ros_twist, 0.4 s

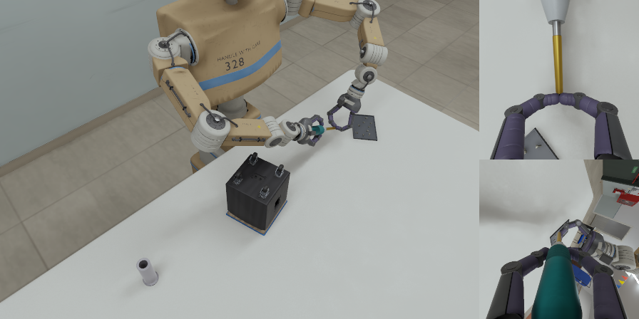R 380 105 130, 1 86 -51, -33 48 81, 26, tips 0 -22 146, 0 20 146. L 381 213 62, 0 -50 -86, -100 0 0, 0, tips 0 7 130, 0 -6 131. Base. Camera 875 -719 1038, -49 43 -76, 67 74 -2

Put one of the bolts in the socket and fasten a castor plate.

right_twist: {linear: {x: -0.001, y: 0.002, z: -0.005}, angular: {x: 0.01, y: 0.37, z: -0.23}}
right_gripper: {position: 0.011}
right_thumb: {thumb_x: 0.000, thumb_y: 0.000, thumb_z: 0.000}
right_index: {index_x: 0.000, index_y: 0.000, index_z: 0.000}
left_twist: {linear: {x: 0.000, y: 0.000, z: 0.000}, angular: {x: 0.00, y: 0.00, z: 0.00}}
left_gripper: {position: 0.000}
left_thumb: {thumb_x: 0.000, thumb_y: 0.000, thumb_z: 0.000}
left_index: {index_x: 0.000, index_y: 0.000, index_z: 0.000}
cmd_vel: {linear: {x: 0.000, y: 0.000}, angular: {z: 0.000}}
